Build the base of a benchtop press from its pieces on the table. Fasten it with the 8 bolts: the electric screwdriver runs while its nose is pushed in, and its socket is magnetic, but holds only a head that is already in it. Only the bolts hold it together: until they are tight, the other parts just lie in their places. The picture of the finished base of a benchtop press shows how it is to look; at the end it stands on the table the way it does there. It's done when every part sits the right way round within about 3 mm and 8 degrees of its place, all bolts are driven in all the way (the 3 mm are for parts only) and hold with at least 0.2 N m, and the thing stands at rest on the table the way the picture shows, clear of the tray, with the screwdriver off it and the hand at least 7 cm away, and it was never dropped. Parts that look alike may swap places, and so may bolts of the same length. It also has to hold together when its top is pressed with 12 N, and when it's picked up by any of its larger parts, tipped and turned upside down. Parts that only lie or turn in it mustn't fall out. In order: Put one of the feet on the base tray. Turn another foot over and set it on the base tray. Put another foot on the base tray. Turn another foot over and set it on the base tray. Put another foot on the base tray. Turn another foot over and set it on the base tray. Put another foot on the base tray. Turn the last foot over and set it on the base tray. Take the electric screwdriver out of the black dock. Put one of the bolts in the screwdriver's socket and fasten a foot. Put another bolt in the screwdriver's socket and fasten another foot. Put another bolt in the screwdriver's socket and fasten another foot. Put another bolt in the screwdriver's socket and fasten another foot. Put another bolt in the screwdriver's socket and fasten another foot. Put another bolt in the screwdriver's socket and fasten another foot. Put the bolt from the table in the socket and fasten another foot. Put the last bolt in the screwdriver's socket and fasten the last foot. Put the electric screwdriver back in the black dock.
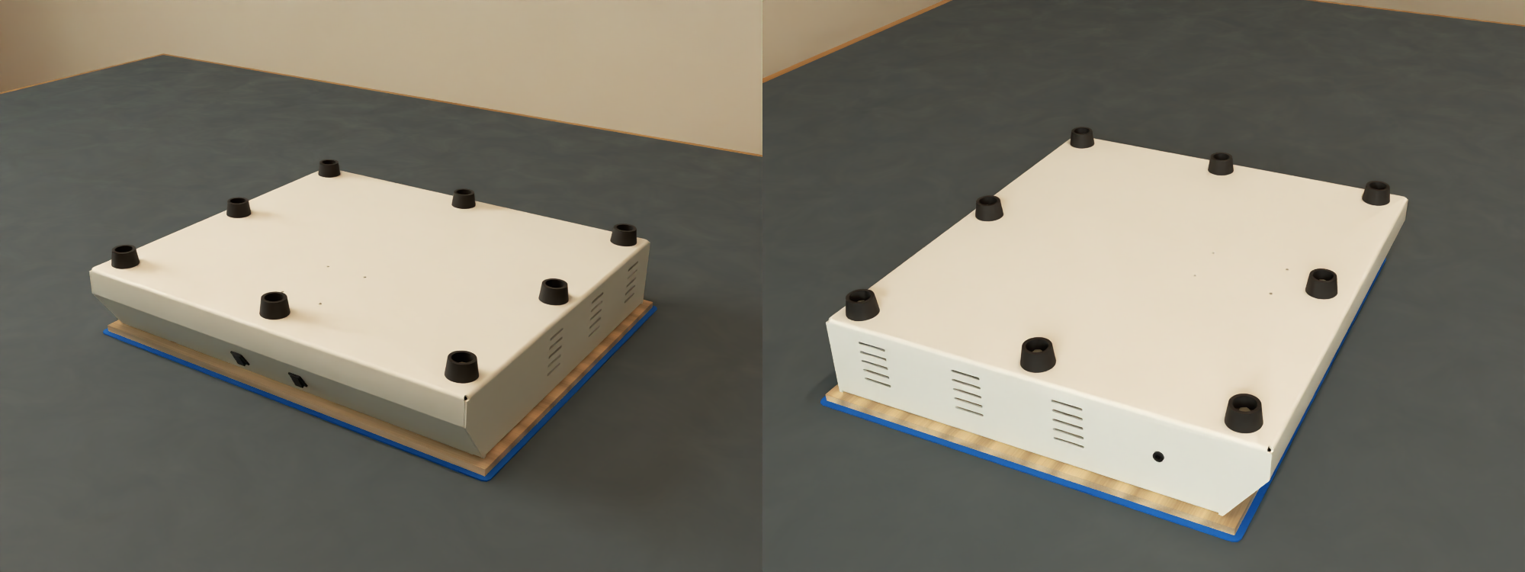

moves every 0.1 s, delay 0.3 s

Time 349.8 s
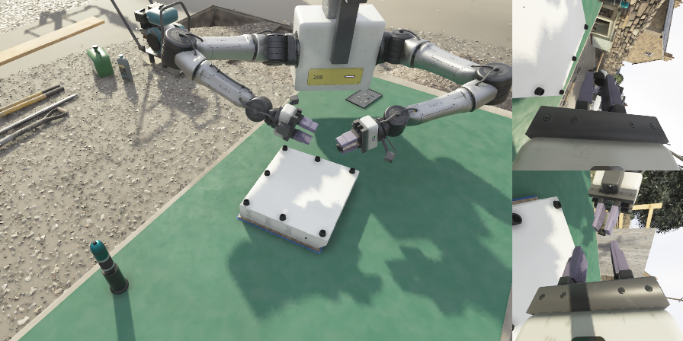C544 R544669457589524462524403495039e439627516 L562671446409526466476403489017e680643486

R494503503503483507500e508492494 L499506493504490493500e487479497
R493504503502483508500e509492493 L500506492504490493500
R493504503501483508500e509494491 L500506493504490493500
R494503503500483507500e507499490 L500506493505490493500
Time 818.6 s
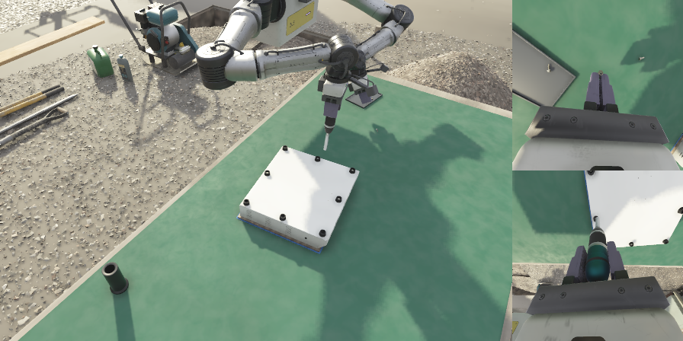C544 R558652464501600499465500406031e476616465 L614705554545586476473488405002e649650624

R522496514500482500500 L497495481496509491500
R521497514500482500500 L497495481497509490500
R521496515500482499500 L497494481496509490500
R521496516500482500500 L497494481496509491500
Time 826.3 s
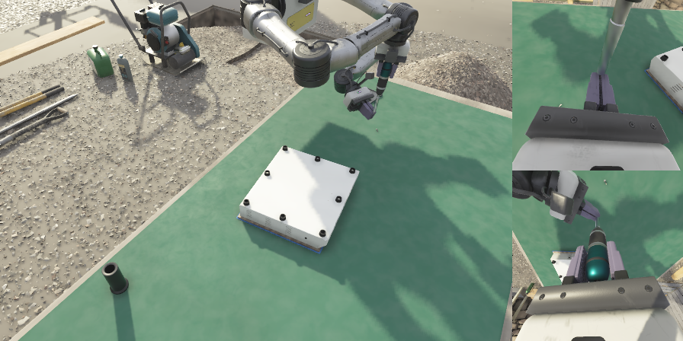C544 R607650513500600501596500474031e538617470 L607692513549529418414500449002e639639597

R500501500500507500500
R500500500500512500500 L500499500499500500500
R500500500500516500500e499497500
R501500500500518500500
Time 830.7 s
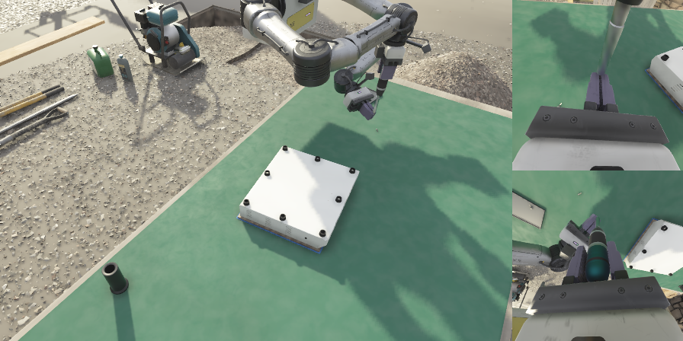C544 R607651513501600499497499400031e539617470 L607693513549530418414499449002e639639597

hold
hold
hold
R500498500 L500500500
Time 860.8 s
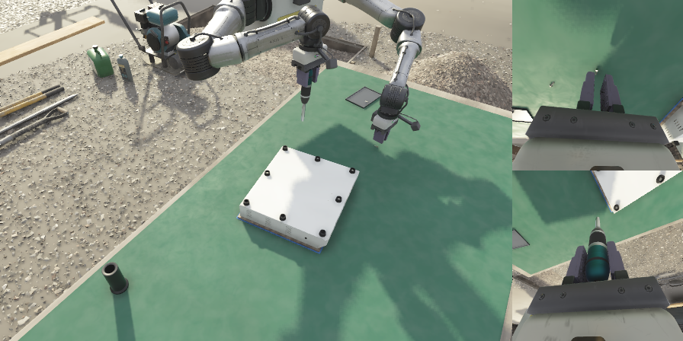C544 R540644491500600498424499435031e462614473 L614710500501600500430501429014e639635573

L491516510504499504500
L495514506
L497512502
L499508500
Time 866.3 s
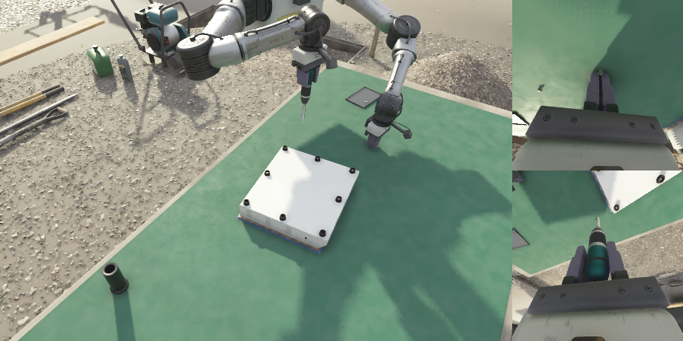C544 R540644491500600498424499435031e462614473 L610719505495600506431501428002e637642573

R504499500500493500500 L500487500500501500500
R508499501500490499500 L497483499497502497500e506485500
R510499501500488499500e509498498 L494485497494503494500
R511500501500485500500 L492489496491505493500
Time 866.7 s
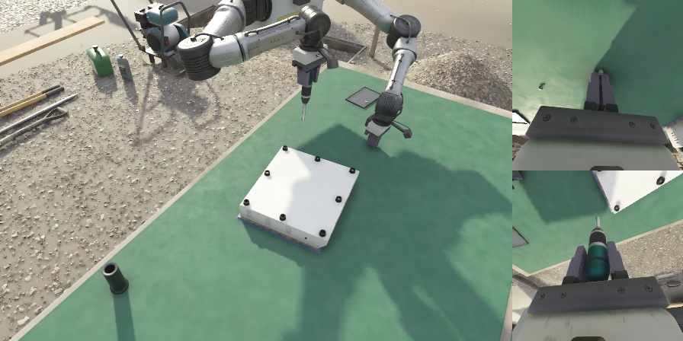C544 R541644491500600498426499433031e462614473 L610717505495600506431501428002e638641573

R512500500500483500500 L490492495489506491500
R513501501500482500500 L489494496488506490500
R513499501500482500500 L488493495488506491500
R512499501500483500500 L489493495488506491500
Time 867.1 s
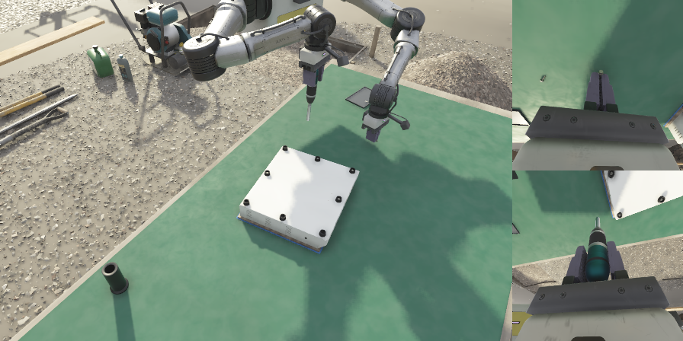C544 R545644491501600499441499419031e466614472 L607712503504600496427500432002e639635573

R512499500500483500500 L488493495488506491500
R513500501500482500500 L487492495487506491500
R513500501500482500500 L488492496487506491500
R513500501500482500500 L489492496487505492500
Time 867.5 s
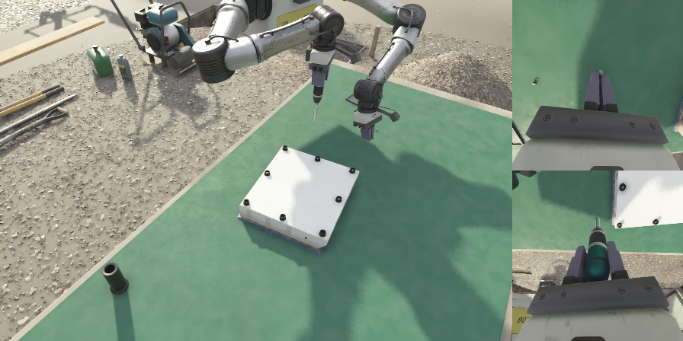C544 R551644492501600499465500406031e472615471 L602709501517596477421499439002e639631572

R512499501500483500500e512497499 L489493496487506492500
R512499501500483500500 L488492495487506492500
R513500501500482500500 L487492495487506493500
R513501501500482500500 L487492497486506493500
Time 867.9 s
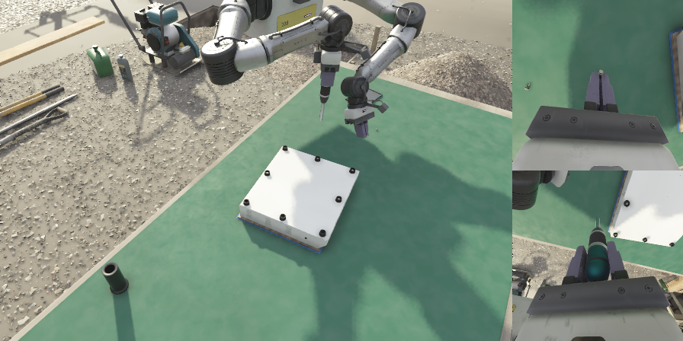C544 R556645493501600500492500400031e478615470 L597705499527586457416499446002e638629571

R513499501500483500500 L488491497486506493500
R512499501500483500500 L487491496486506494500
R512499501500482500500 L486491496486506494500
R512500501500482499500 L487491498485506494500
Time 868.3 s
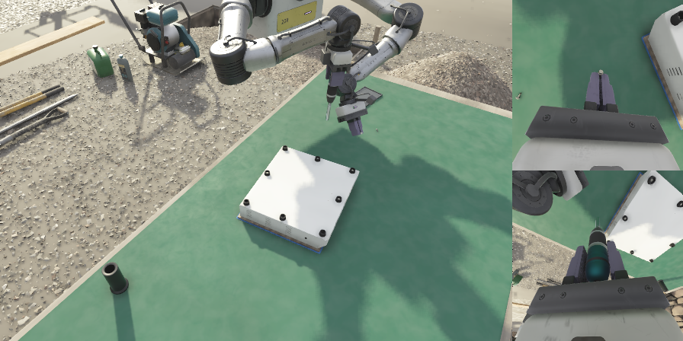C544 R562645493501600500519500402031e484615470 L592701497531572438411499454002e636629569

R512500501500483499500 L487491499485506495500e497507495
R512499501499483500500e513499500 L487491499486506495500
R512498501499482500500 L487491498486505495500
R513498500500482500500 L488491497488505496500
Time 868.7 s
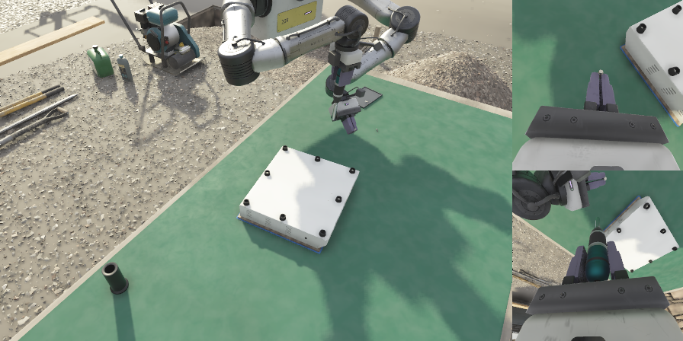C544 R567645494502600501544500410031e489616470 L586697496530554421407499463002e634632568

R513501501500483500500 L490495499490504497500
R513500502500483500500 L494496500493503498500
R512499502500483500500 L496497500495502498500
R510499500500486500500
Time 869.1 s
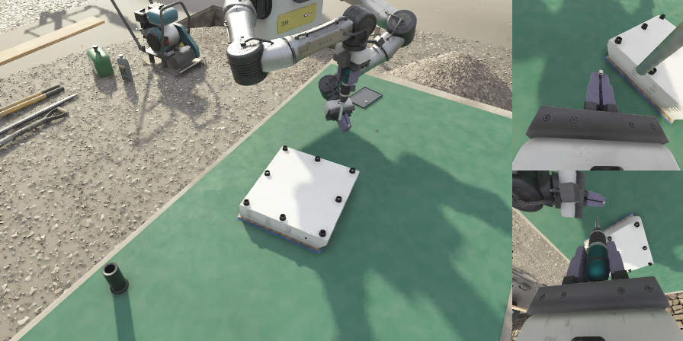C544 R572645494501600501567500426031e495616470 L580693495527535410404499471002e632634567

R508499500500488500500
R506500500500491500500
R505500500500494500500
hold
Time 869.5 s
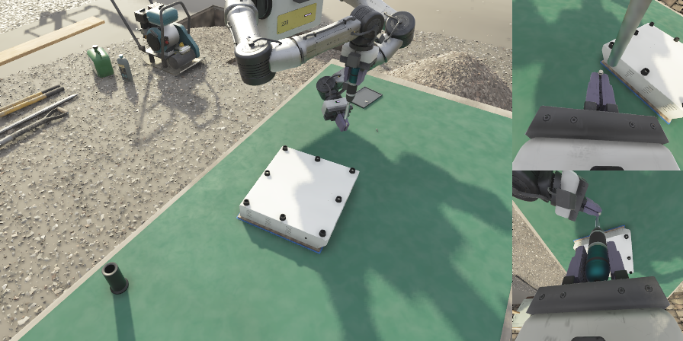C544 R577645495501600501582500443031e500616471 L579692495526529408404499473002e631635566

hold
hold
hold
hold
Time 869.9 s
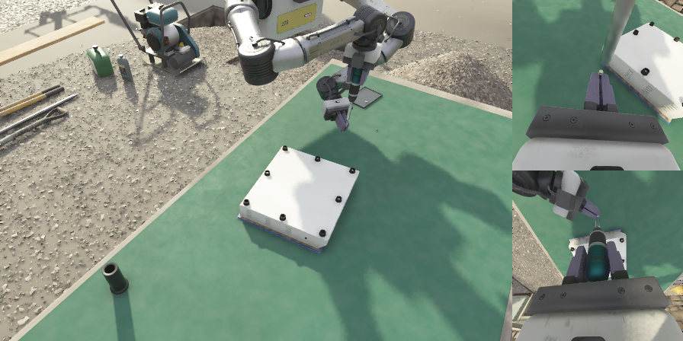C544 R579645495501600501587500450031e502616471 L579692495526529408404499473002e631635566

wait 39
R500501500
R500506500
R500508499
R500506500
R501504500
R501503500
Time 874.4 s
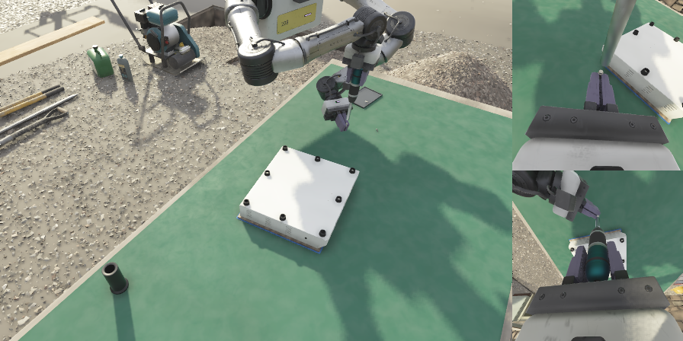C544 R579647495501600501586500450031e502617471 L579692495526529408404499473002e631635566

R500502500
R500501500
R500501499
R500501499
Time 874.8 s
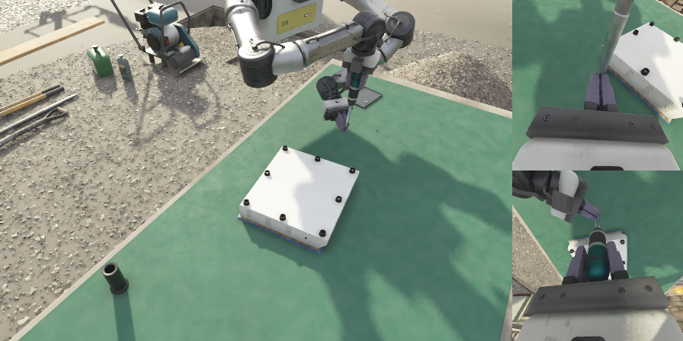C544 R579649495501600501586500450031e502618471 L579692495526529408404499473002e631635566

R500501500
R500501500
R500501500500503500500
R500499500500507500500
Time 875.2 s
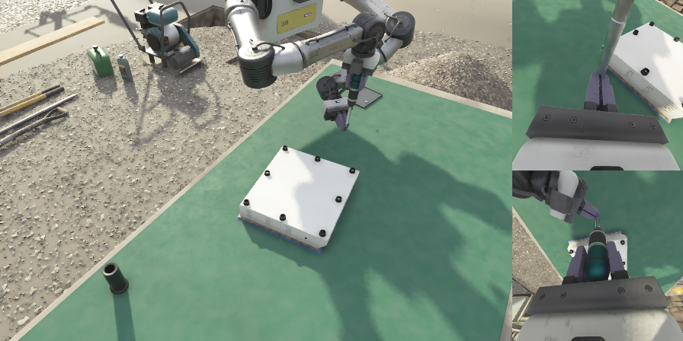C544 R579650495501600501586500450031e502619471 L579692495526529408404499473002e631635566

R500498500500512500500
R500499500500517500500
R500499500500519500500
R500499500500519500500
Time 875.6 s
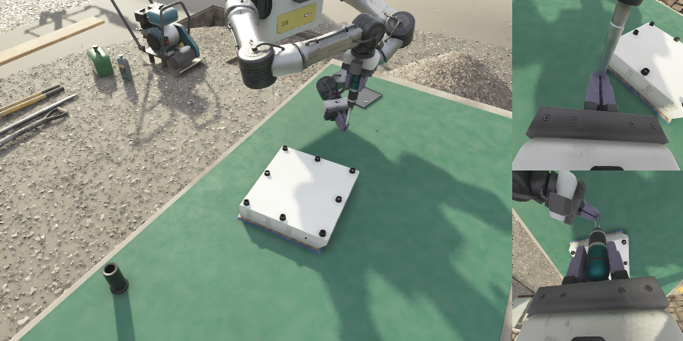C544 R579651495501600501584500445031e502619471 L579692495525529408404499473002e631635566

R500499500500519500500
R500499500500519500500
R500499500500519500500
R501499500500519500500
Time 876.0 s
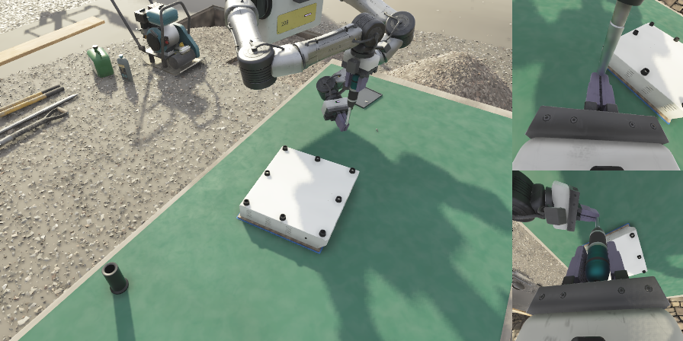C544 R579651495501600501566500425031e502619471 L579692495525529408404499473001e631635566

R501499500500519500500
R501499500500519500500
R500499499500519500500
R500499499500519499500e499497500
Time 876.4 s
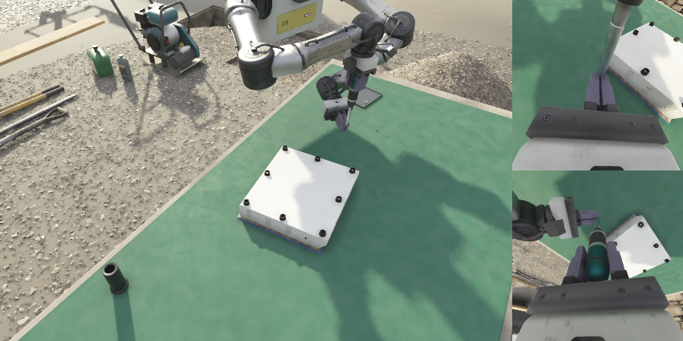C544 R579651495501600500541500409031e502620472 L579692495526529408404499473002e631635566

R500499499500519499500
R500499500499519500500
R501499500500519500500
R501499500500518499500
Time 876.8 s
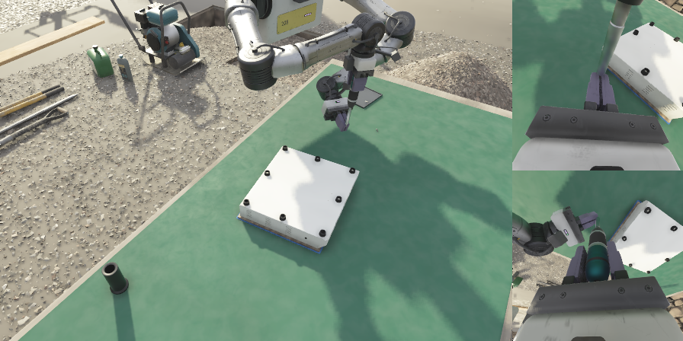C544 R579651495501600500513500401031e502620472 L579692495526529408404499473002e630635566

R500499500500518499500
R500498500500519500500
hold
R501499500500497499500
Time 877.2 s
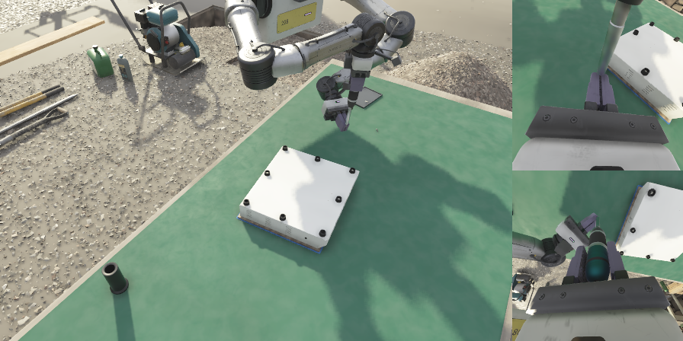C544 R579651495501600500484500401031e502620472 L579692495526529408404499473002e630635566

R500499500500493499500
hold
hold
R501499500500499500500
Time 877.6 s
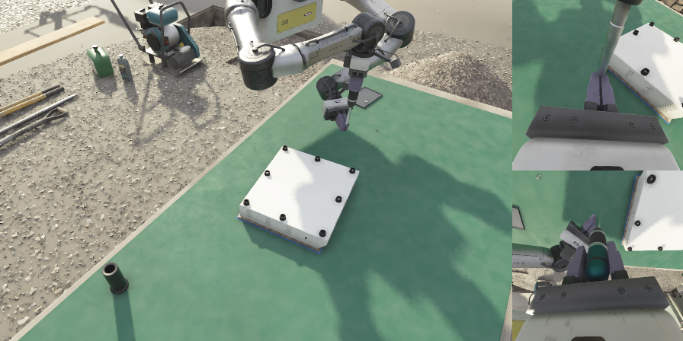C544 R579651495501600499471500404031e502620472 L579692495526529408404499473002e630635566

hold
hold
hold
hold
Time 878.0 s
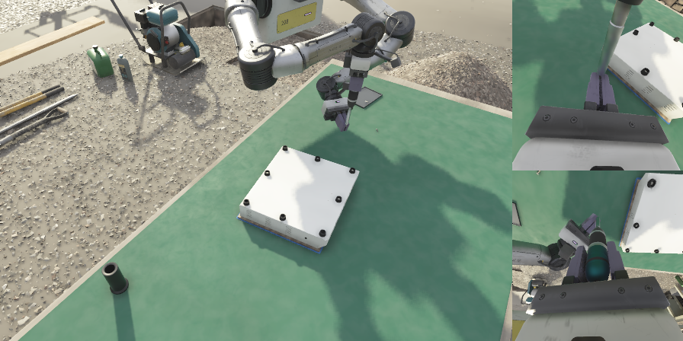C544 R579651495501600499474499403031e502620472 L579692495526529408404499473002e630635566

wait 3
R500499499500501499500
R500500500500503499500
R501500500500505499500
R501501500500500499500
R501501500500495499500
R501501500500498499500
R501500500500503499500 L499499499500500500514
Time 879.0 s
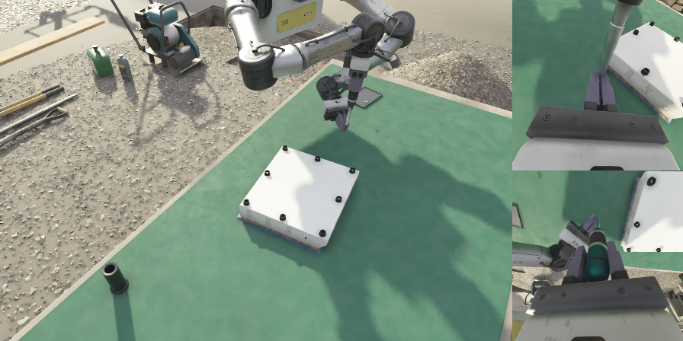C544 R579651495501600499470499404031e502620472 L579692495526529408404499473002e630635566

L499499499500500500512
R500500500500501499500
hold
R500500500
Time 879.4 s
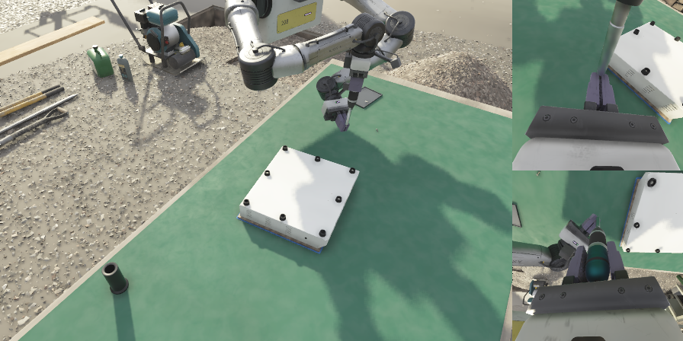C544 R580651495501600499472499404031e502620472 L579693495526530408404499473002e630635566

hold
hold
hold
hold
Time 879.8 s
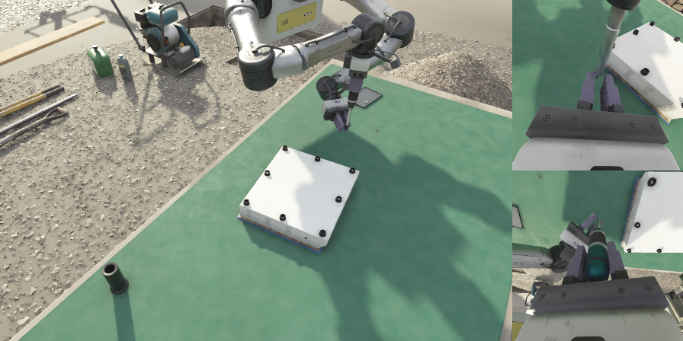C544 R580651495501600499471500404031e502621472 L579692495526530408404499473014e630635566

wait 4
R500496500
R500492500
R501488500
R501486500e502489499
R500487499
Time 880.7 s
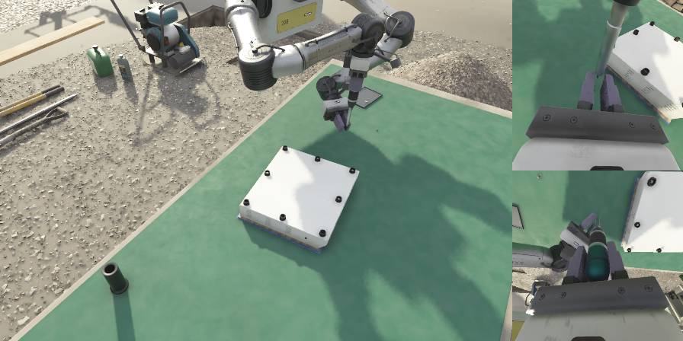C544 R580650495501600499471500404031e502620472 L579692495526530408404499473014e630635566

R499489499e499487499
R500492500
R500496500e499490500
hold
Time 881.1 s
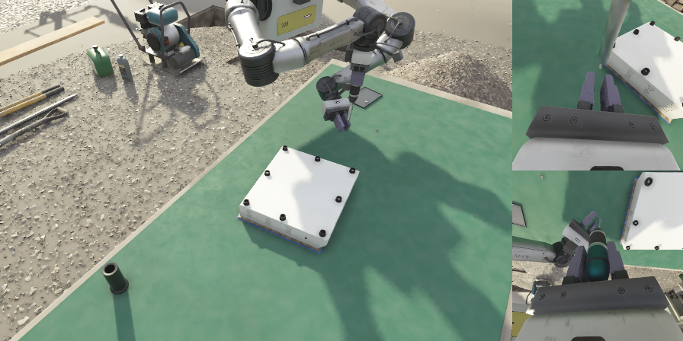C544 R580645495501600499471500404031e503617471 L579692495526530408404499473014e631636566

hold
hold
hold
hold
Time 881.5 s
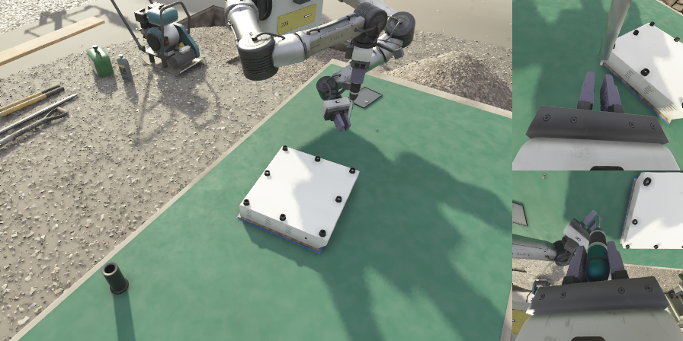C544 R580644495501600499471500404031e502613471 L579692495526530408404499473014e631635566

hold
hold
hold
hold
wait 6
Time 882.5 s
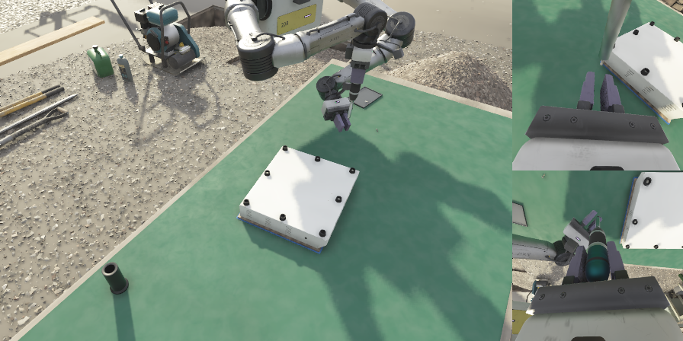C544 R580644495501600499471500404031e502613471 L579692495526530408404499473014e631636566

hold
hold
hold
hold
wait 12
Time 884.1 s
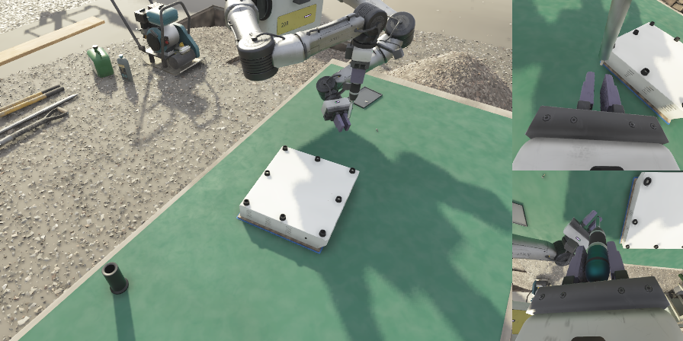C544 R580644495501600499471500404031e502613471 L579692495526530408404499473014e631636566

hold
hold
hold
hold
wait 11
